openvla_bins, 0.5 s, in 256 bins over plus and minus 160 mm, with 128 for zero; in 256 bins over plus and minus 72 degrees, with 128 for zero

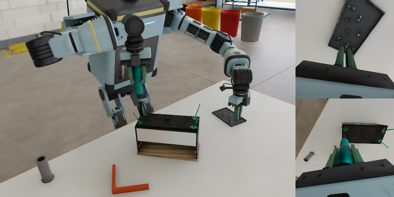R -37 -68 955, 7 89 46, 100 -7 -2, 36. L 433 84 1205, 7 87 48, 77 -36 53, 8. Base. Camera 716, -7 -88 -48

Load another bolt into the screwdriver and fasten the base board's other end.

127 129 127 128 128 128 0 127 125 134 122 63 93 21 128 128 128
